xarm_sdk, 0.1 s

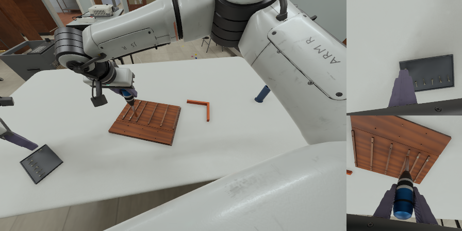R 563 17 179, 49 -20 -85, 38 92 0, 37. L 539 453 43, -1 -1 -100, -79 -62 1, 0. Base. Head -20 50. Camera 143 -26 493, 60 -22 -77, -34 -94 0
right.set_servo_cartesian([563.2, 16.9, 179.4, -180.0, 32.1, 157.5])
right.set_gripper_position(247)
left.set_servo_cartesian([539.2, 453.0, 42.9, 179.5, -0.2, -51.9])
left.set_gripper_position(0)
base.move(0.0, 0.0, 0.0)
head.move(-19.9, 50.1)

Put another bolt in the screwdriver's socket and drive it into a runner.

right.set_servo_cartesian([562.8, 16.9, 180.7, -180.1, 32.2, 157.4])
right.set_gripper_position(182)
left.set_servo_cartesian([539.4, 453.5, 32.9, 179.9, 0.0, -51.9])
left.set_gripper_position(2)
base.move(0.0, 0.1, 0.0)
